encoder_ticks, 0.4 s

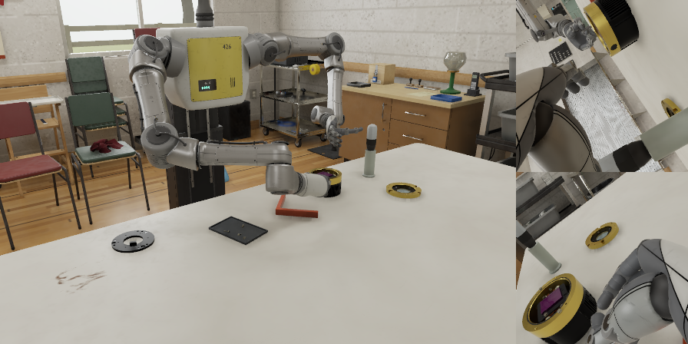R joints 49 25 -56 79 113 -52 7, 545 101 80, -72 54 -44, 63 77 -10, 0, tips 18 40 123, 19 62 124, 7 47 80, -11 43 71. L joints -19 92 -47 116 -100 -53 77, 395 437 140, 93 34 -12, -33 94 3, 104, tips 6 39 115, 25 -142 112, 6 -143 113, -12 -143 108. Torso joints 735. Base. Camera 1480 -739 583, -78 52 -35, 56 83 -2
2605,2330,1410,2947,3339,1459,2129,0,18,40,123,19,62,124,7,47,80,-11,43,71,1835,3091,1515,3368,915,1443,2919,104,6,39,115,25,-142,112,6,-143,113,-12,-143,108,735,0,0,2048

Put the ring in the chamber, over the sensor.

2600,2350,1436,2934,3360,1422,2104,0,18,40,123,18,61,124,7,47,80,-11,43,71,1846,3144,1544,3426,1037,1479,2929,104,5,34,119,25,-139,115,6,-139,115,-12,-141,110,735,0,0,2048
